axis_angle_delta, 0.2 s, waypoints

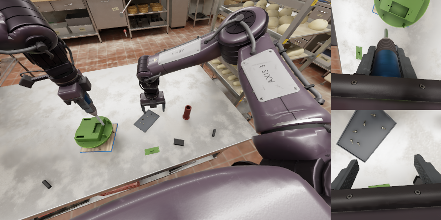R 530 -89 134, -1 -1 -100, -16 -99 1, 94. L 491 160 319, 0 0 -100, 100 1 0, 34. Base. Head -18 53. Camera 128 -22 678, 57 -19 -80, -31 -95 0

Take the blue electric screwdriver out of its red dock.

right position: 2.4 3.8 -4.7; rotation: 0.01 -0.01 1.00 36.5
left position: -0.7 2.3 0.3; rotation: 0.64 -0.51 0.58 0.3; gripper: 0.0
base: 0.0 0.0 0.0
